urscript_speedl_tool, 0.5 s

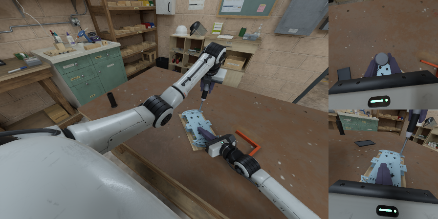R 203 503 375, -35 34 87, 93 0 38, 0. L 244 350 544, 23 88 42, 87 0 -49, 34. Base. Head 33 43. Camera 558, 0 68 73, 100 0 0

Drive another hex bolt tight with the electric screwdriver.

speedl(in_tool([0.000, 0.000, 0.000, 0.00, 0.00, 0.00]), a=5) # right
rq_move(254) # right
speedl(in_tool([-0.038, 0.067, -0.073, 0.00, 0.00, 0.00]), a=5) # left
rq_move(207) # left
set_base([0.000, 0.000, 0.000])
set_head([0.00, 0.00])
